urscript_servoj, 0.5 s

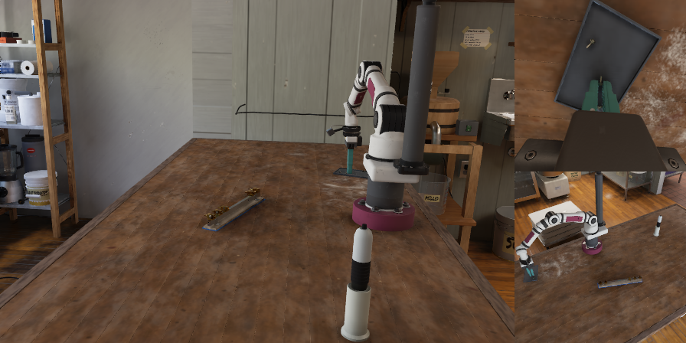R joints 84 63 64 -19 62 80, 44 -520 15, -3 0 -100, 0 100 0, 6. Camera 251 1308 470, 8 -96 -25, -100 -9 2
servoj([1.4745, 1.0935, 1.1175, -0.3350, 1.0869, 1.3949])
rq_move(235)

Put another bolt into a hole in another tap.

servoj([1.4691, 1.0269, 1.1877, -0.3139, 1.0782, 1.3788])
rq_move(237)
